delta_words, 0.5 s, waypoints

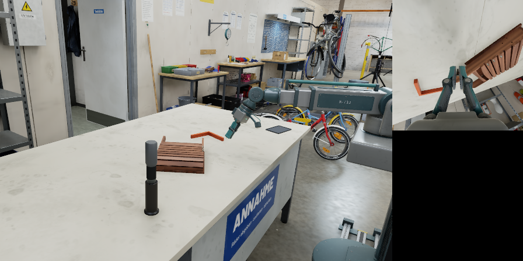R 179 441 1293, -46 89 -1, -55 -30 -78, 6. Base. Camera 540, 1 31 95, 100 -4 0

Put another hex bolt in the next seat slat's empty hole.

R left 84 down 1 near 100 tipaway 15 ccw 25 tipleft 2 close 3
